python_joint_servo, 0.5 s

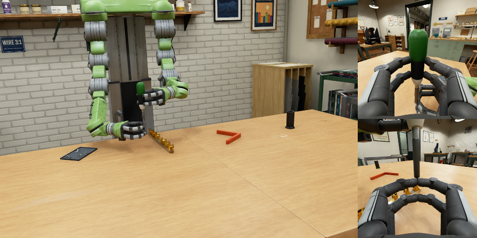R joints 14 1 29 35 124 -78 -5, 616 -96 854, 64 77 0, 77 -64 0, 0, tips 18 -7 130, 18 7 130, -18 5 130, -18 -6 130. L joints -10 -6 43 54 105 -61 17, 612 -97 996, 47 -88 -1, -88 -47 -1, 22, tips 18 19 145, 18 -19 145, -18 -19 145, -18 19 146. Torso joints 722. Base. Camera 1921 -415 1242, -91 34 -25, 36 93 -5
right.servo_j([0.237, 0.024, 0.506, 0.619, 2.156, -1.364, -0.079])
right.gripper.move(0.000)
right.move_thumb(0.018, -0.007, 0.130)
right.move_index(0.018, 0.007, 0.130)
right.move_middle(-0.018, 0.005, 0.130)
right.move_ring(-0.018, -0.006, 0.130)
left.servo_j([-0.174, -0.107, 0.754, 0.944, 1.832, -1.059, 0.304])
left.gripper.move(0.022)
left.move_thumb(0.018, 0.019, 0.145)
left.move_index(0.018, -0.019, 0.145)
left.move_middle(-0.018, -0.019, 0.145)
left.move_ring(-0.018, 0.019, 0.146)
torso.move(0.722)
base.move(0.000, 0.000, 0.000)

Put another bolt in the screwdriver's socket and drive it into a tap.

right.servo_j([0.239, 0.007, 0.525, 0.634, 2.146, -1.362, -0.062])
right.move_thumb(0.018, 0.011, 0.115)
right.move_index(0.018, -0.019, 0.108)
right.move_middle(-0.018, -0.022, 0.106)
right.move_ring(-0.018, 0.021, 0.107)
left.servo_j([-0.174, -0.107, 0.754, 0.944, 1.832, -1.059, 0.303])
left.gripper.move(0.007)
left.move_thumb(0.018, -0.011, 0.129)
left.move_index(0.018, 0.025, 0.116)
left.move_middle(-0.019, 0.025, 0.115)
left.move_ring(-0.019, -0.025, 0.119)
